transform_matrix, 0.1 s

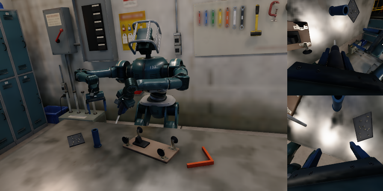R 438 -235 174, 0 0 -100, 62 -78 0, 91. L 490 -27 219, -29 -53 -80, -35 -72 60, 36. Base. Camera 1493 541 677, -87 -36 -32, -35 93 -10
right matrix: 0.783 0.622 0.001 0.438 0.622 -0.783 0.003 -0.235 0.003 -0.001 -1.000 0.174; gripper: 0.091
left matrix: 0.892 -0.348 -0.289 0.490 -0.451 -0.719 -0.529 -0.027 -0.024 0.602 -0.798 0.219; gripper: 0.036
base: 0.000 0.000 0.000

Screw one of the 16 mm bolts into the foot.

right matrix: 0.937 0.350 0.002 0.451 0.350 -0.937 0.002 -0.246 0.003 -0.001 -1.000 0.160; gripper: 0.051
left matrix: 0.892 -0.347 -0.289 0.490 -0.451 -0.718 -0.530 -0.027 -0.024 0.603 -0.797 0.220; gripper: 0.000
